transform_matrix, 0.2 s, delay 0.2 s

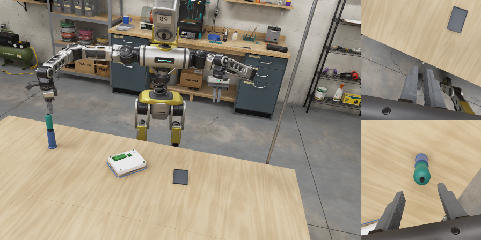R 343 -602 245, 0 0 -100, -91 -41 0, 54. L 382 275 367, 22 -1 -97, -7 -100 0, 11. Base. Camera 1791 -87 1036, -86 11 -49, 8 99 9
right matrix: 0.409 -0.913 0.000 0.343 -0.913 -0.409 0.001 -0.602 -0.001 0.000 -1.000 0.245; gripper: 0.054
left matrix: 0.973 -0.067 0.223 0.382 -0.066 -0.998 -0.011 0.275 0.223 -0.004 -0.975 0.367; gripper: 0.011
base: 0.000 0.000 0.000

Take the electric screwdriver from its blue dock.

right matrix: 0.411 -0.912 0.001 0.344 -0.912 -0.411 -0.001 -0.601 0.002 0.000 -1.000 0.245
left matrix: 0.978 -0.002 0.210 0.380 -0.002 -1.000 -0.002 0.280 0.210 0.001 -0.978 0.369
